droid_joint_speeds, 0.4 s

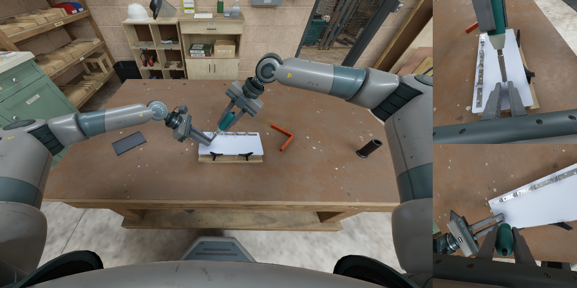R joints 90 34 -87 106 -79 66 -81, 582 -23 171, -1 48 -88, -49 -77 -41, 32. L joints 72 43 -87 104 -77 46 -41, 584 51 61, 1 -71 -70, -100 -1 -1, 16. Torso joints 628. Base. Camera 132 2 588, 64 1 -77, 2 -100 0

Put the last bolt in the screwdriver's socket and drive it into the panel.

[0.00, 0.00, 0.00, 0.01, 0.00, 0.00, 0.00, 1.00, 0.00, 0.00, 0.00, 0.00, 0.00, 0.00, 0.00, 0.86, 0.000, 0.000, 0.000, 0.000]
